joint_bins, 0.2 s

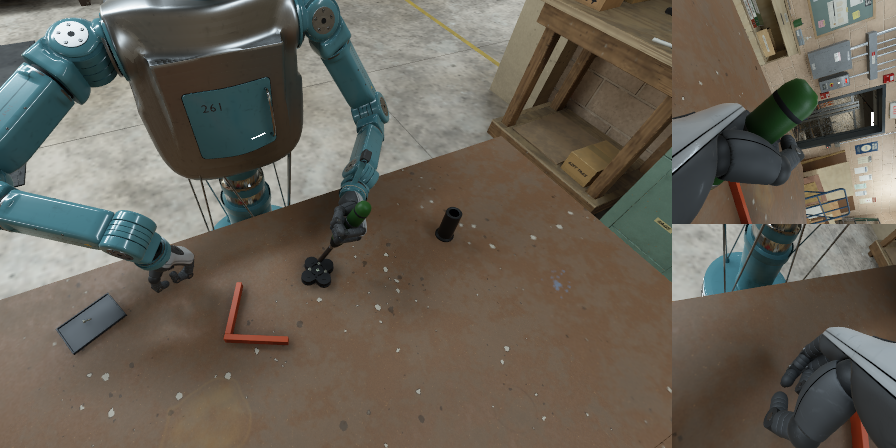R joints 75 53 -84 109 83 -78 -64, 417 -252 39, 17 -39 -91, -44 79 -42, 2, tips 18 35 107, 18 60 108, 6 43 74. L joints 18 31 -31 110 70 -7 80, 522 70 191, 24 -91 33, -93 -12 34, 0, tips 35 -64 102, 20 -38 67, 6 -38 66. Torso joints 255. Base. Camera 893 -102 744, -54 28 -79, 43 90 3

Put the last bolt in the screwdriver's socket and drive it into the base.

136 125 119 124 132 114 104 4 128 128 128 128 127 127 128 128 128 128 128 128 128 126 128 130 0 128 128 128 128 128 128 128 128 128 128 128 128 128
